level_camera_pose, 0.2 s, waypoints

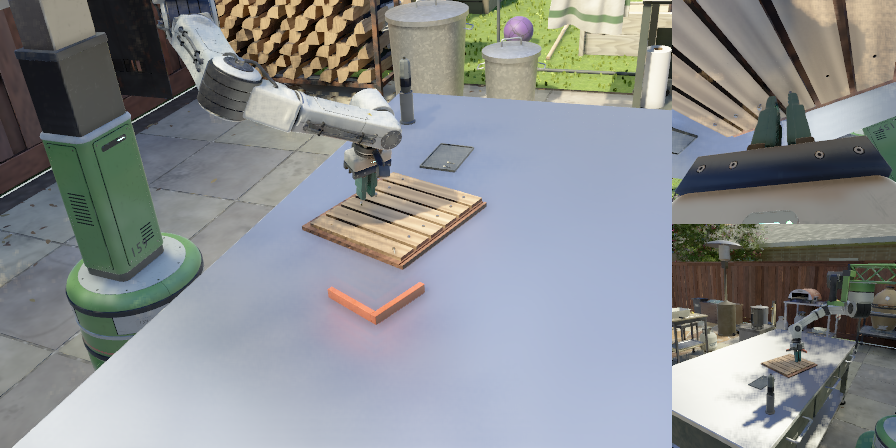R -10 741 1427, -12 96 27, -88 3 -48, 13. Base. Camera 1559, -5 50 87, 99 10 0
R498685607488596527412503452013 B500500500

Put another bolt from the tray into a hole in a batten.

R503683615497599510417503445013
